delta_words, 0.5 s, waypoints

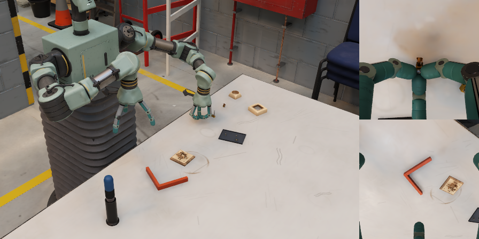R -167 924 1356, 0 100 0, 62 0 78, 142, tips 0 -82 147, 71 41 147, -71 41 147. L 115 1179 1756, -7 100 3, -8 -4 100, 2, tips 0 11 133, 10 -7 133, -3 -2 130. Base. Camera 1204, 1 56 83, 100 -2 0

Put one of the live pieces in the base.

L left 2 up 15 near 7 tipaway 0 close 2t500493495i494510494m504502497 B500500500
